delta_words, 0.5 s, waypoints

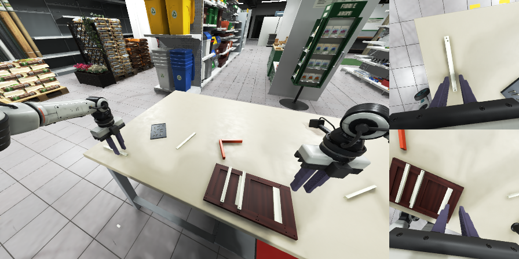R 346 407 219, 0 100 0, 99 0 -15, 30. L -388 500 471, 1 100 0, 40 0 92, 30. Base. Head 8 38. Camera 526, 0 61 79, 100 0 0

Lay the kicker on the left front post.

L left 1 down 15 near 3 tipleft 1 B500500500
